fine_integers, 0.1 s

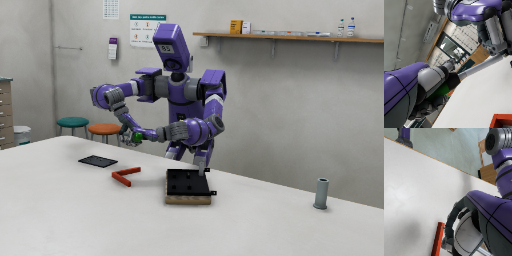R 604 -29 860, 43 1 -90, -54 80 -25, 0, tips 18 41 105, 21 54 107, 6 44 68, -10 42 60. L 728 26 887, 41 -54 -74, -13 76 -63, 0, tips 65 -96 79, 21 -31 72, 5 -28 60, -11 -25 55. Base. Camera 2004 725 1324, -92 -31 -23, -33 94 4
60422,-2936,86018,-8567,25697,-1803,0,1779,4081,10519,2064,5362,10697,614,4390,6790,-1004,4152,6046,72781,2640,88654,-3722,26116,-9011,0,6504,-9551,7895,2135,-3052,7171,481,-2802,6038,-1057,-2513,5544,0,0,0

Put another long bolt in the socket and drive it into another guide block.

60687,-2648,86281,-8782,26297,-2200,0,1886,5067,9921,2135,4382,10094,612,4385,6535,-1004,4253,5764,72761,2685,88729,-3725,26141,-8987,0,6469,-9547,7984,2171,-3111,6609,511,-3157,5875,-1139,-2890,5054,3,-2,0
